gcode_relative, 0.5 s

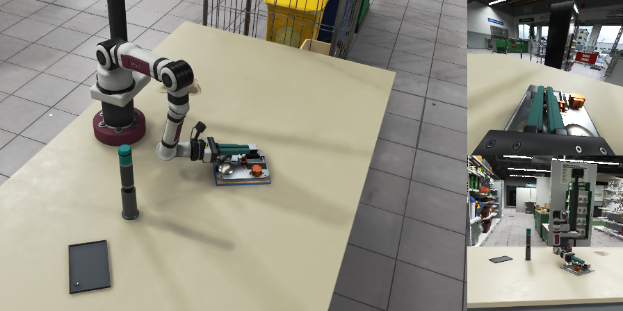R 433 33 811, 83 55 -10, 55 -83 3, 6. Camera 786 -1160 1820, -24 73 -64, 93 36 7

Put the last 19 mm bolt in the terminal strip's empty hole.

G91 G1 X0.3 Y1.0 Z-5.5 A0.0 B0.0 C0.0 S0.0
